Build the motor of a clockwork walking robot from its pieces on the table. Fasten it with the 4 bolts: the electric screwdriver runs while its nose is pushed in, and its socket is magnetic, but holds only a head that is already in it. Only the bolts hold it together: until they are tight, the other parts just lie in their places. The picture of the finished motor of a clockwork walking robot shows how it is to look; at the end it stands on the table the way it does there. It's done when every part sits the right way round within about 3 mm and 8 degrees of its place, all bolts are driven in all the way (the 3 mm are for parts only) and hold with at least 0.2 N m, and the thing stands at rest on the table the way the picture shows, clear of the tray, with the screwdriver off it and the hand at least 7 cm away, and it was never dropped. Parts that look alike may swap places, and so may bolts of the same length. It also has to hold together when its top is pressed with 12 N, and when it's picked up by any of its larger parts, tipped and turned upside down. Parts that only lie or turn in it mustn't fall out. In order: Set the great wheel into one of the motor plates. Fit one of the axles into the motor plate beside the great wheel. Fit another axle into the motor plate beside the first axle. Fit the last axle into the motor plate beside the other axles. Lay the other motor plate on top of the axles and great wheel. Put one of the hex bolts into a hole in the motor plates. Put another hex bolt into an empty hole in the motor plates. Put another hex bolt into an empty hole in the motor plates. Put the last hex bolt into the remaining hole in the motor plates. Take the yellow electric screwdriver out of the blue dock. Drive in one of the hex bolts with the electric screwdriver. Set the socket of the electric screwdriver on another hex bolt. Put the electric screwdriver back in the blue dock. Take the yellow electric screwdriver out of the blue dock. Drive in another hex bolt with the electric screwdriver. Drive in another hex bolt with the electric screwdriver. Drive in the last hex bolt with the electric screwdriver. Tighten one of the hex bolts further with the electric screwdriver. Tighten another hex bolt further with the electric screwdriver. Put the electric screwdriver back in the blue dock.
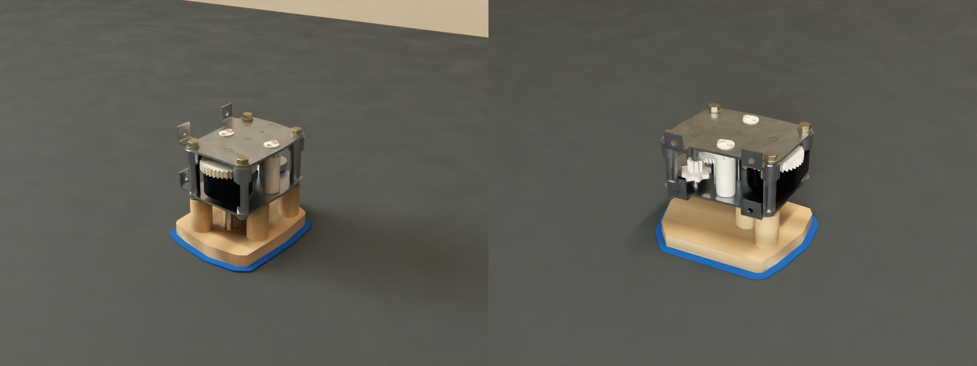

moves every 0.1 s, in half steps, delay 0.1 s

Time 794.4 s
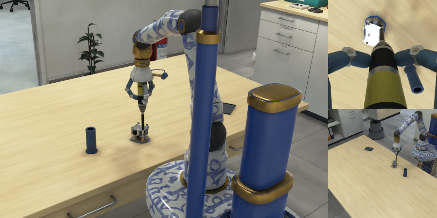C525 R485670626499600501434500425029t500476632i523511632m483507632e527577563

hold
hold
hold
hold
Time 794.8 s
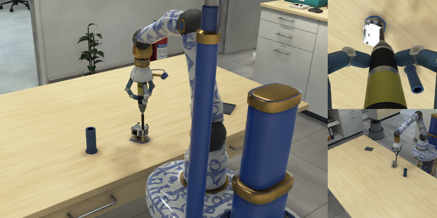C525 R485670626499600501434500425029t500476632i523511632m483507632e527577563

hold
hold
hold
hold
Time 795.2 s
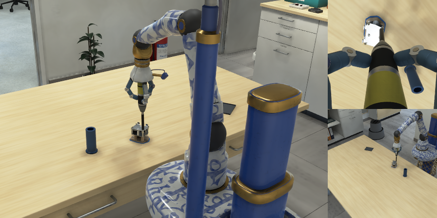C525 R485670626499600501434500425029t500476632i523511632m483507632e527577563

hold
Rt500517489
R500500500497500503500
R503500503494500507500t500516489
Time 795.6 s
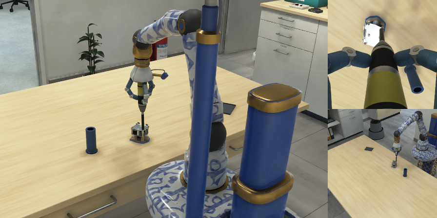C525 R485670627499600501434500425029t500476632i523511632m483507632e527577563

R505500503494500507500
R503500503495500505500
hold
hold
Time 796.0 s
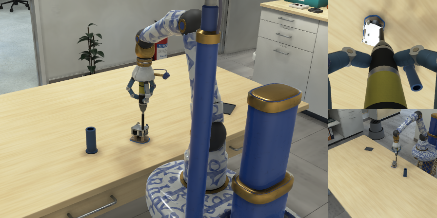C525 R486670627496600498434496425029t500476632i523511632m483507632e528578564

hold
hold
hold
hold
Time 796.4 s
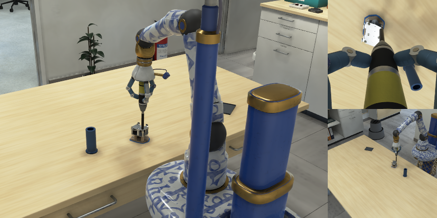C525 R486670627495600498434496425029t500476632i523511632m483507632e528578564

hold
hold
Rm517490487
hold
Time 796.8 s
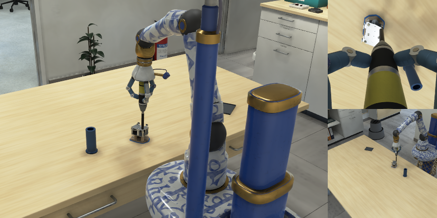C525 R486670627495600498434496425029t500476632i523511632m483507632e528578564

Rt500517489
hold
hold
hold
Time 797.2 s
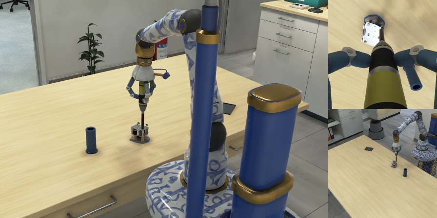C525 R486670627495600498434496425029t500476632i523511632m483507632e528578564

hold
Ri481487485
hold
hold
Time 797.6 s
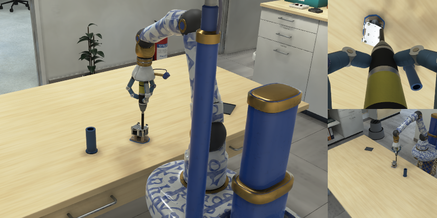C525 R486670627495600498434496425029t500476632i523511632m483507632e528578564

hold
hold
hold
hold
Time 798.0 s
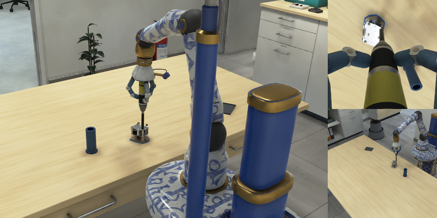C525 R486670627495600498434496425029t500476632i523511632m483507632e528578564

Rm517491487
hold
hold
hold
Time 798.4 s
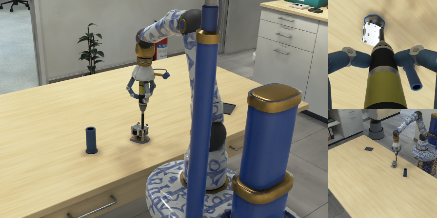C525 R486670627495600498434496425029t500476632i523511632m483507632e528578564

hold
R500498498
R500492498
hold
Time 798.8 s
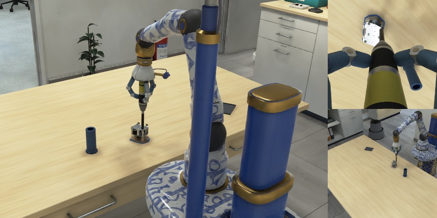C525 R486669627495600498434496425029t500476632i523511632m483507632e528578564

R500494500
hold
hold
R502498500
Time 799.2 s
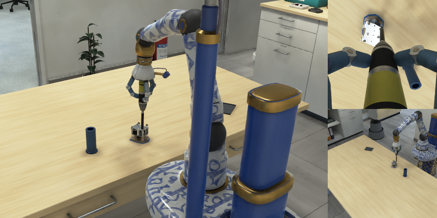C525 R486669627495600498434495425029t500477632i523511632m483508632e528577564

hold
hold
hold
hold
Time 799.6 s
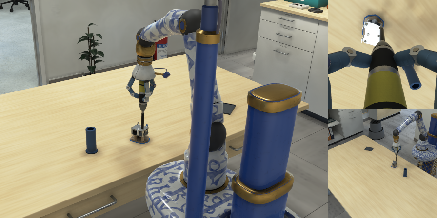C525 R486669627495600497434495425029t500477632i523511632m483508632e528577564

hold
hold
hold
hold
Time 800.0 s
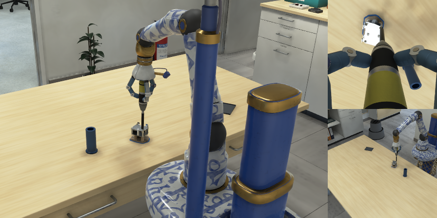C525 R486669627495600497434495425029t500477632i523511632m483508632e528577564

hold
hold
Rm516491488
hold
hold
Rt500517488
hold
hold
hold
hold
hold
hold
hold
hold
hold
R502498500
R502498502
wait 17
Rm516491489
hold
hold
hold
hold
hold
hold
hold
hold
hold
hold
R502500500
R502502500
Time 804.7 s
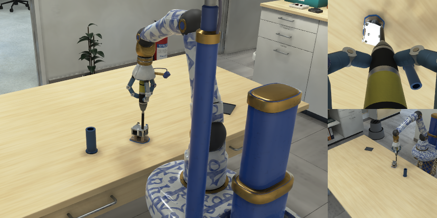C525 R486669627495600497434495425029t500477632i523511632m483508632e528578564

R500502500
R500502498
R500502498
R500502500
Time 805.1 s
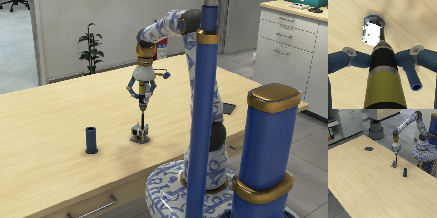C525 R486670627495600498434495425029t500477632i523511632m483508632e528578564

hold
hold
hold
hold
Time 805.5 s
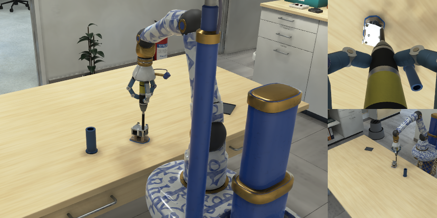C525 R486670628496600498434495425029t500477632i523511632m483508632e528578564

Rm515491489
hold
hold
hold
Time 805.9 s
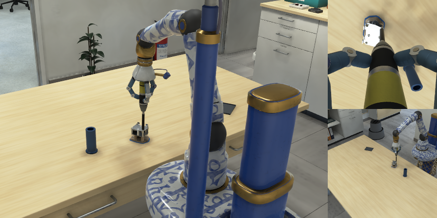C525 R486670627496600498434495425029t500477632i523511632m483508632e528578564

hold
hold
hold
hold
